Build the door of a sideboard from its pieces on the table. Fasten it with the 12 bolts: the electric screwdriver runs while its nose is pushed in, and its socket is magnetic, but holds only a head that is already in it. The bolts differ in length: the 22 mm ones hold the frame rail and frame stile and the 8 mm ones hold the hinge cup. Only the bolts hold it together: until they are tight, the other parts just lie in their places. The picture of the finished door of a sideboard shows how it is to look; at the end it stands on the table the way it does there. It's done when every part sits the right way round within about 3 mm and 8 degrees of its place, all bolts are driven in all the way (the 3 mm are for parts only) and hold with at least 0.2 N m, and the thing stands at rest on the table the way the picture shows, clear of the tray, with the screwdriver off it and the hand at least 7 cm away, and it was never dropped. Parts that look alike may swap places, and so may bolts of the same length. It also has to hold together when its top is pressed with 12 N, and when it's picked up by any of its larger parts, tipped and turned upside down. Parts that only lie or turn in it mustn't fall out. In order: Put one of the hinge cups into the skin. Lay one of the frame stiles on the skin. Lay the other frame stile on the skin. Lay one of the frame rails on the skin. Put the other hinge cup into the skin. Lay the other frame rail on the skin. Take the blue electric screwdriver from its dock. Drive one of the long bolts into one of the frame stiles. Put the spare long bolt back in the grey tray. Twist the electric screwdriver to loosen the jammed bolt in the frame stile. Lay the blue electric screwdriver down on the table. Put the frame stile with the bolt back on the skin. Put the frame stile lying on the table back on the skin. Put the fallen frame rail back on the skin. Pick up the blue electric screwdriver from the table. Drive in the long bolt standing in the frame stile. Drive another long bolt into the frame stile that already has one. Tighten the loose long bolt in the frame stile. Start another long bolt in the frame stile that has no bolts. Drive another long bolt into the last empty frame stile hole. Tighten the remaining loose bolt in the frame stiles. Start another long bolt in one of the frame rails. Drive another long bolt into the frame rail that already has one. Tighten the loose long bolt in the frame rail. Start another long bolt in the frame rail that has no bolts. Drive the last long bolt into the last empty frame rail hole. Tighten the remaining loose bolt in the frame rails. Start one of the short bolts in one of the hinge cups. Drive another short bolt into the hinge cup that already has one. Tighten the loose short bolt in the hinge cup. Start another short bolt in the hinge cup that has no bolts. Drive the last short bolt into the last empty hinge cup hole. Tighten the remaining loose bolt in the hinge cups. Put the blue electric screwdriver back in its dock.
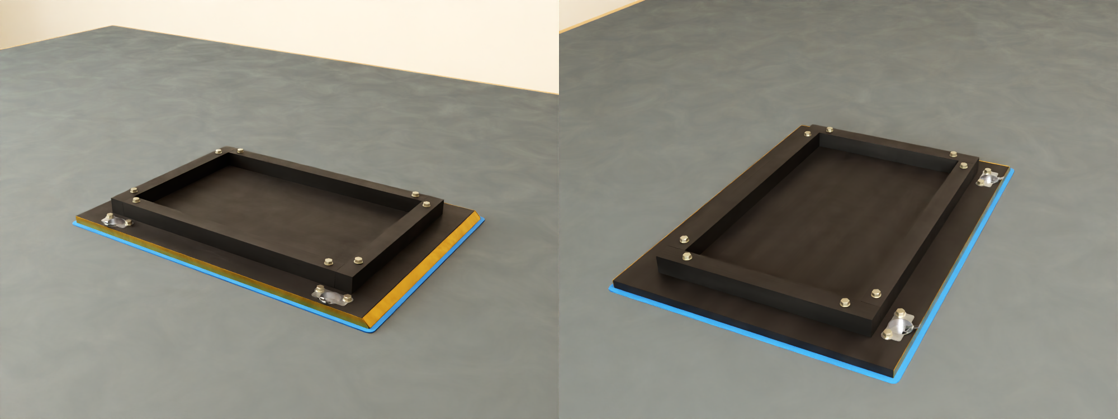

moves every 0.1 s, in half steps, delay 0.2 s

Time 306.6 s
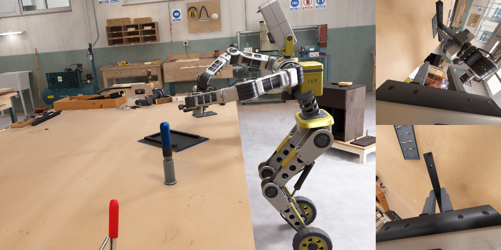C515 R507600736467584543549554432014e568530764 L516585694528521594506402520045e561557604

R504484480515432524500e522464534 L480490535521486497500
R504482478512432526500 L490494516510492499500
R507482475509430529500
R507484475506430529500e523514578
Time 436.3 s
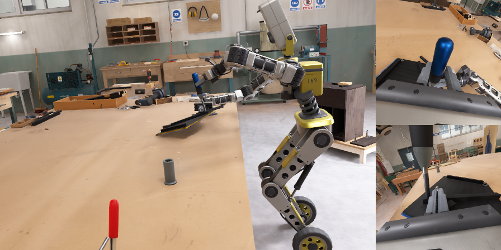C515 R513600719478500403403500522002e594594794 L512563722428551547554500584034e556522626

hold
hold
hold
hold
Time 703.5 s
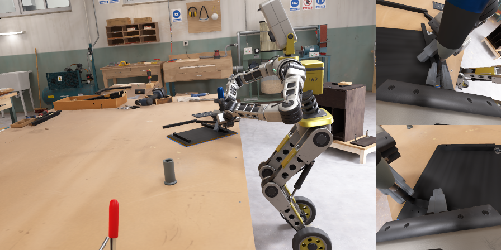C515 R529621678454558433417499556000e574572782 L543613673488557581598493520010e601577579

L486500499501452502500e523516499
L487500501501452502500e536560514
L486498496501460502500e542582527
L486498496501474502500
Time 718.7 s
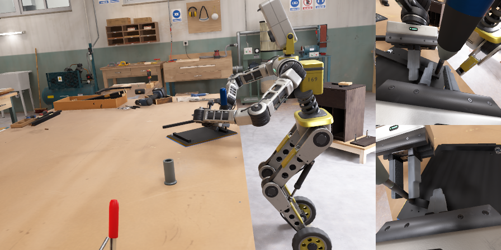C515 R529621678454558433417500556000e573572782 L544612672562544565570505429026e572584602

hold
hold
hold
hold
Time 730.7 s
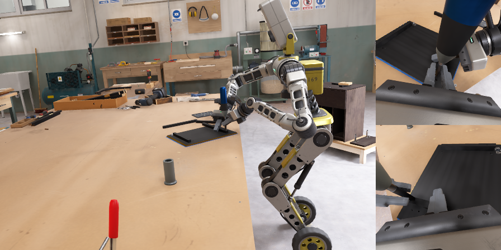C515 R529621678454558433417500556000e574572782 L541611673436556553567507574026e617597588

L498506501499510498500
L500508503499536496500
L500508500499554493500
L500506497501554492500
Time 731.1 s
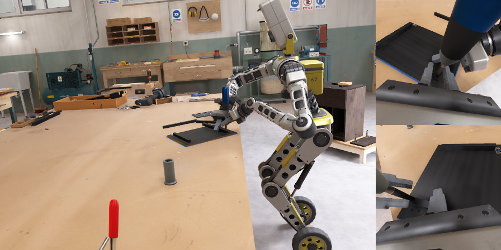C515 R530621678454558433417499556000e574572782 L541611673437556553568508573026e617597587

L499504496501552492500e456438477
L500506497502556493500
L500506500502560493500
L503504503502564493500
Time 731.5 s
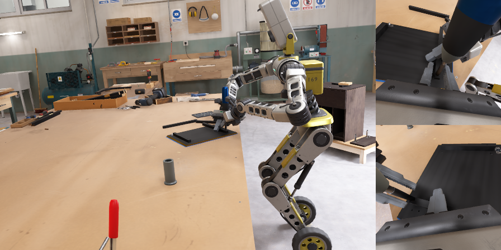C515 R530621678454558433417500556000e574572782 L541613673464559572591504542026e607579578

L505500503502566493500
L504500502502566493500
L503500500502566493500
L504502499499566493500
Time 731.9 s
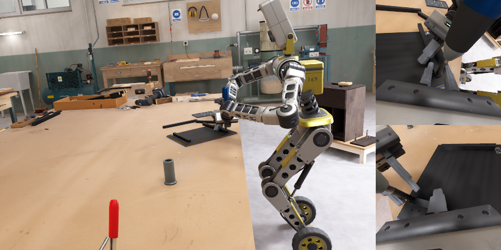C515 R530621678454558433417500556000e574572782 L542613673503559581600499498026e597584584

L503504497499566493500
L502504496499566493500
L502502496499560493500
L500502497499536496500
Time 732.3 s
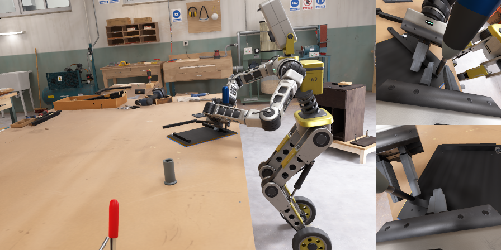C515 R530621678454558433417500556000e574572782 L543613673543557570587495451026e581589597

hold
hold
hold
hold
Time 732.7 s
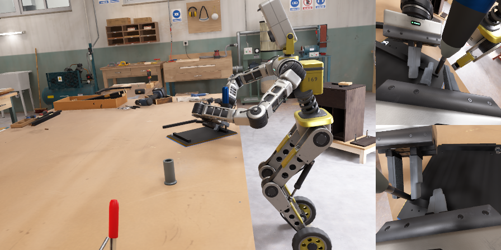C515 R530621678454558433417500556000e574572782 L544613673562555555570492429026e572588607

hold
hold
hold
hold
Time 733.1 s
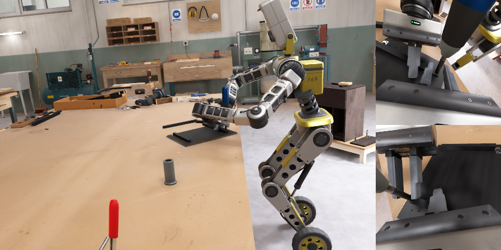C515 R530621678454558433417500556000e574572782 L544613673562556555570492429026e572588607

hold
hold
hold
hold
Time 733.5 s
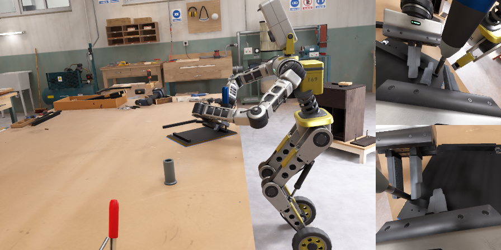C515 R530621678454558433417500556000e574572782 L544613673562556555570492429026e572588607

L500502500500500500492e499494493
L500502500501500504500
L499502498504500507500e503490485
L499504498504500507500
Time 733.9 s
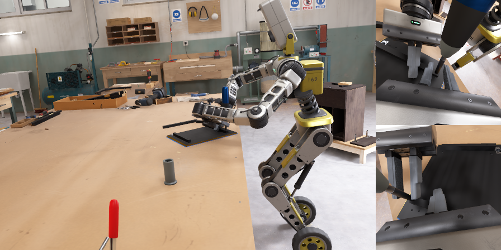C515 R530621678454558433417500556000e574572782 L544613673562556555570492429024e572587606

L499504498501500507482e502490487
hold
hold
hold
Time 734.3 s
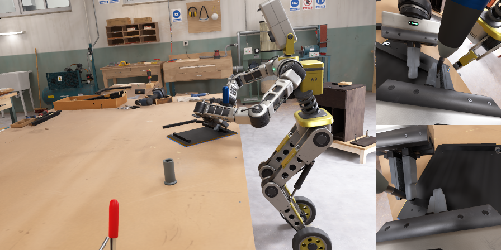C515 R530621678454558433417500556000e574572782 L544613672559558556570497429010e572586603

L501504502502494499500
L500504503502470499500
L497502503500448497500
L495502504502438499500
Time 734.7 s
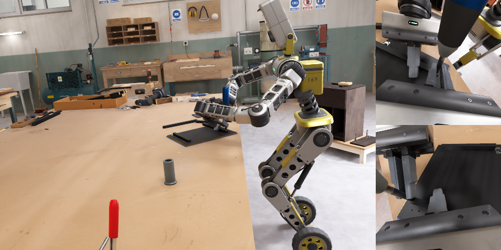C515 R530621678454558432417500556000e574572782 L544613672557559557572498431011e573585602

L494500505502436499500
L494500505502436499500
L492498507502436499500
L490498506502436499500
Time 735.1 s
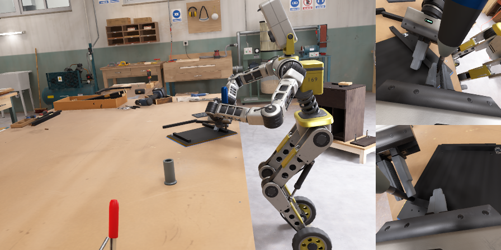C515 R529621678454558433417499556000e574572782 L543613672529559575594498466010e586584590

L488498505502436499500
L489498502501436502500
L487498501501440502500
L486498502504446502500
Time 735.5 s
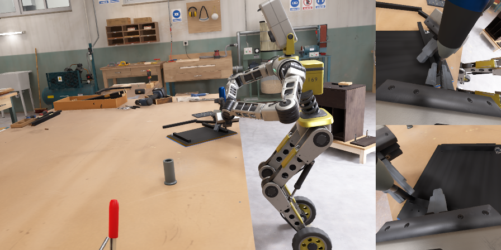C515 R529621678454558433417499556000e574572782 L543613673492560580599497512011e598576579

L489498502504450502500
L487498503501452502500e528548510
L486498502501446502500e539598530
L485498497503448503500
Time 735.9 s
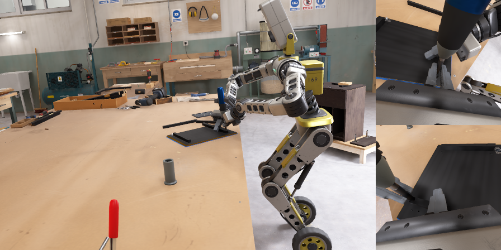C515 R529621678454558433417499556000e574572782 L542612673461560570587498550010e603570575

L485498497503468503500
hold
hold
L487500498501498502500
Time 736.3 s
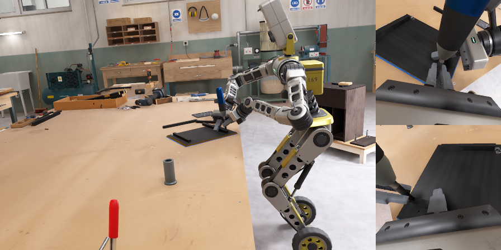C515 R529621678454558433417500556000e573572782 L542612673442559556568498574010e610586581

hold
hold
hold
hold
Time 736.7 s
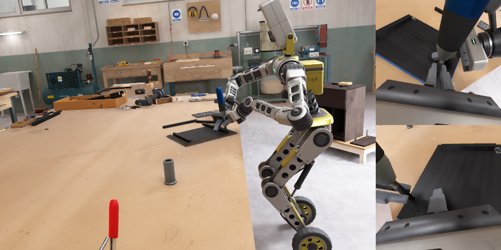C515 R529621678454558433417499556000e573572782 L542612673441559555567497575010e610586581

hold
hold
hold
L489504499500498500516
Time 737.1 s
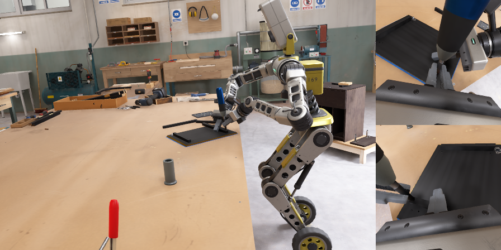C515 R529621678454558433417499556000e573572782 L542611673441559555567497575010e610586581

hold
hold
hold
L497504500500508500500
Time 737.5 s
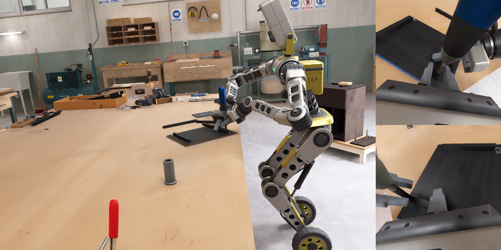C515 R529621678454558433417500556000e573572782 L541611673440559554566498575026e610587581

L498506501502528499500
L500506503503544495500e466414466
L500504500503548495500
L497504497505546496500
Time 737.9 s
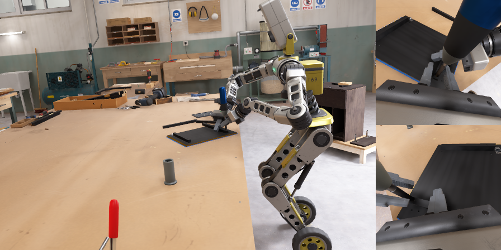C515 R529621678454558433417499556000e574572782 L541612673446559560572497569026e608583579

L499506498505544496500
L500506500503550495500
L503506503503560495500
L503502503507564496500
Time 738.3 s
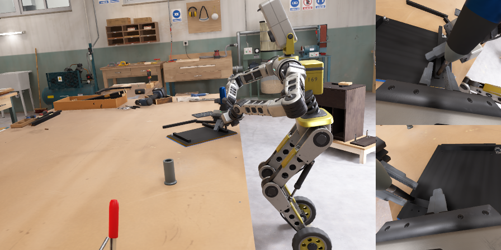C515 R529621678454558433417499556000e574572782 L541613673470559575591493541026e602571576

L504500502507564496500
L504500502507564496500
L504502502506564495500
L503502500506564495500
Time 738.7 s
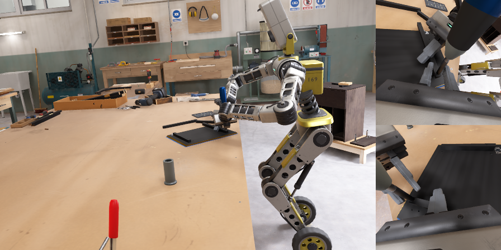C515 R529621678454558433417499556000e574572782 L542613673508556583599490498026e594580583

L503502497506564495500
L503502497506562495500
L503502497505560496500
L500502497503540497500
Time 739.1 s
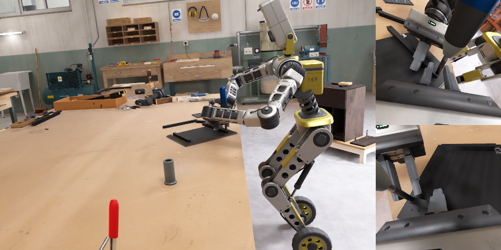C515 R529621678454558433417499556000e574572782 L543613673542551575590488457026e579586597

hold
hold
hold
R504542507
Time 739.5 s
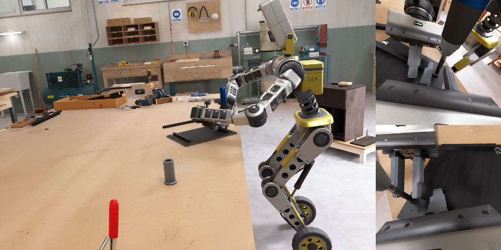C515 R529621678454558433417500556000e574572782 L543612673567547558569488429026e570586607

hold
hold
hold
hold
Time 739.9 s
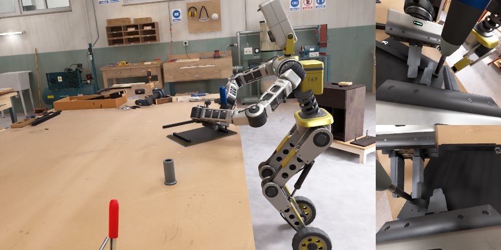C515 R529621678454558433417499556000e574572782 L543613673567548557570488429026e570586607

R502542509
hold
hold
L499502498500500500492
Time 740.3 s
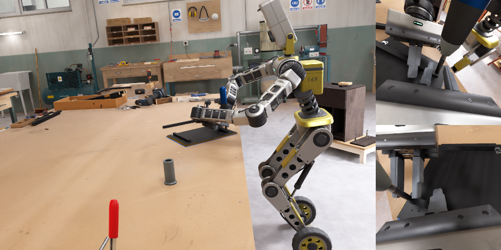C515 R529621678454558433417499556000e574572782 L543613673567548558570488429026e570586607

L500504500498502504500
L501504502498502510500
L501504502496500511500
L502504499496500511482
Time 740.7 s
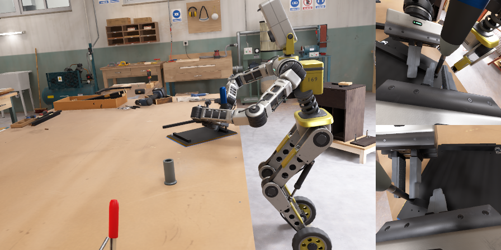C515 R529621678454558433417500556000e574572782 L543613672566548557570488429018e570586607

hold
hold
hold
L500502500500496500500
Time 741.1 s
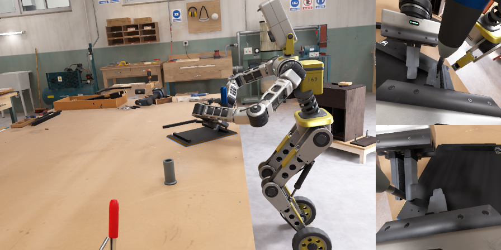C515 R529621678454558433417499556000e574572782 L544613673562555556570493429010e571586605

L498502501500474500500
L496500501502450499500e550496438
L494500502502438499500
L493500504502436499500
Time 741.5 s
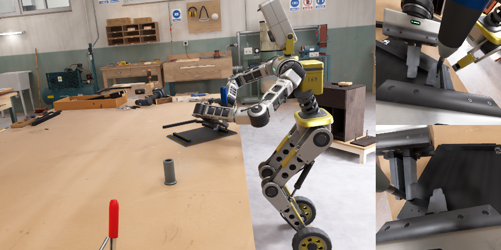C515 R529621678454558433417500556000e574572782 L544613673558555560575493434010e573586602

L491498502502436499500
L490498501502438499500
L489498502500436500500
L487498501500436500500
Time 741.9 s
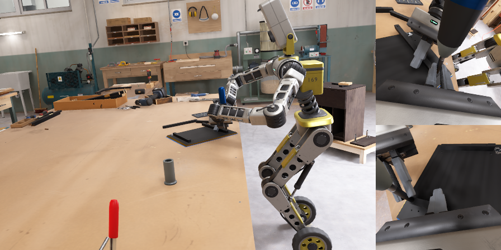C515 R529621678454558433417499556000e574572782 L543613673525555580596492475010e588583587

L486498499501436502500
L486500496501438502500
L487498498500446503500
L487498498500456503500
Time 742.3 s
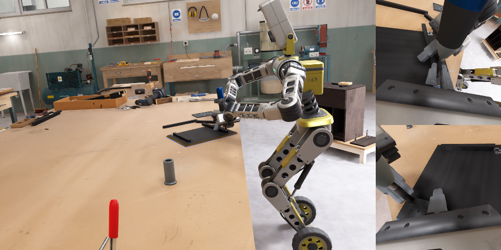C515 R529621678454558433417499556000e574572782 L543613673487556582597492521011e600574577

L489498499501462502500e516508497
R504544507 L489498499501460502500e526544506
L487498501500456503500e538578520
L485496497500454503500
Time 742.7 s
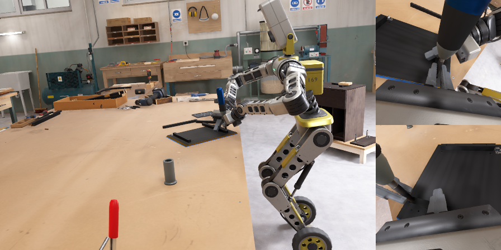C515 R529621678454558433417499556000e573572782 L542612673461556573585491552010e604569574

L486496496503468503500
L486496496
hold
hold
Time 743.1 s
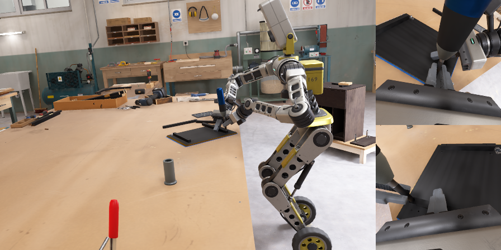C515 R529621678454558433417499556000e574572782 L542612672442556559567491574011e611583579

hold
hold
hold
hold
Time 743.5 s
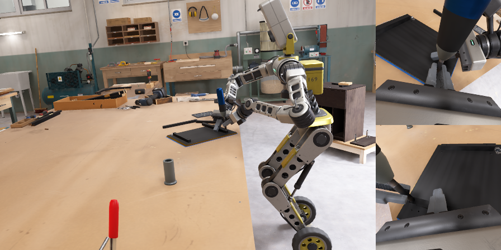C515 R529621678454558433417499556000e574572782 L542612673441556559566491575010e612583579

hold
hold
hold
L489502496498500501500
